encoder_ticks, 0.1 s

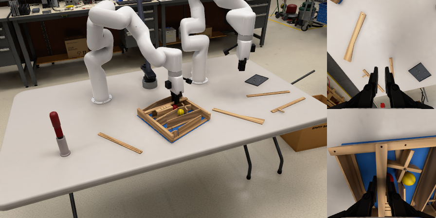R joints 40 15 13 127 -6 39 -44, 345 50 74, 1 0 -100, 98 21 1, 19. L joints 9 -25 -21 139 -10 64 -116, 401 419 229, 0 0 -100, -94 34 0, 15. Camera 1566 -414 833, -81 26 -53, 33 94 -4
2504,2215,2197,3491,1980,2491,1545,19,2153,1766,1805,3631,1936,2780,732,15

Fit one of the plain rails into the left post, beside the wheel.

2508,2218,2197,3493,1974,2495,1550,9,2153,1766,1805,3631,1936,2780,732,15
